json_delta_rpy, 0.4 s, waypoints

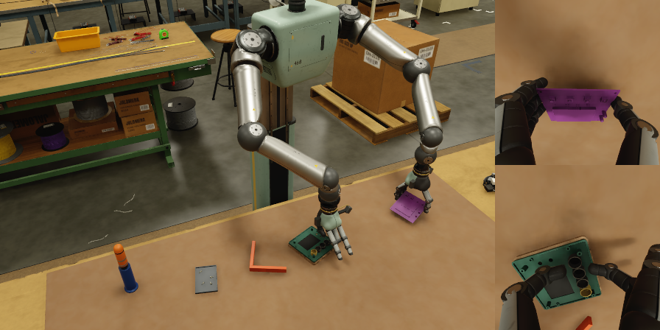R 526 -210 38, 6 0 -100, 99 -9 6, 30, tips 0 -25 129, 23 102 130, 0 23 130, -23 102 129. L 576 203 49, -1 0 -100, 100 8 -1, 100, tips 0 61 145, 23 -54 147, 0 -56 147, -23 -58 147. Base. Camera 1294 -1003 1190, -69 42 -59, 55 84 -5

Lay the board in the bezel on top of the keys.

{"right": {"position": {"x": -0.2, "y": 4.0, "z": 34.8}, "rotation": {"roll": 2.5, "pitch": 0.0, "yaw": -0.9}, "grip": 0.21, "thumb": {"thumb_x": 0.0, "thumb_y": 1.0, "thumb_z": 0.0}, "index": {"index_x": 0.0, "index_y": -0.8, "index_z": 0.4}, "middle": {"middle_x": 0.0, "middle_y": -1.0, "middle_z": 0.0}, "ring": {"ring_x": 0.0, "ring_y": 0.0, "ring_z": -0.1}}, "left": {"position": {"x": -2.5, "y": -8.3, "z": 33.5}, "rotation": {"roll": -2.5, "pitch": 0.8, "yaw": -2.5}, "grip": 0.67, "thumb": {"thumb_x": 0.0, "thumb_y": -10.5, "thumb_z": 1.2}, "index": {"index_x": 0.0, "index_y": 0.2, "index_z": 0.9}, "middle": {"middle_x": 0.0, "middle_y": 6.7, "middle_z": 0.8}, "ring": {"ring_x": 0.0, "ring_y": 9.0, "ring_z": 1.0}}}
